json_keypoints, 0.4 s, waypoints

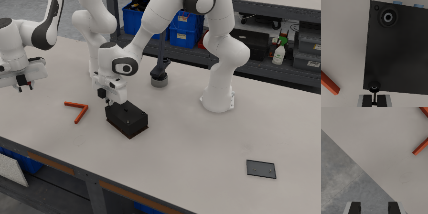R 615 -336 1018, 0 0 -100, -76 65 0, 33. L 402 -82 878, 12 -4 -99, 26 97 -1, 6. Camera 1274 567 1697, -71 -31 -63, -41 91 1
{"right": {"points": [615.2, -335.8, 1138.4, 634.7, -352.8, 1018.4, 594.6, -318.8, 1018.5]}, "left": {"points": [388.1, -77.1, 997.3, 405.7, -69.2, 878.2, 398.9, -94.2, 878.3]}}

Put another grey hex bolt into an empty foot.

{"right": {"points": [615.3, -335.9, 1138.5, 634.7, -352.9, 1018.5, 594.7, -318.9, 1018.6]}, "left": {"points": [388.2, -76.7, 995.4, 405.1, -71.6, 876.3, 399.8, -91.0, 876.4]}}
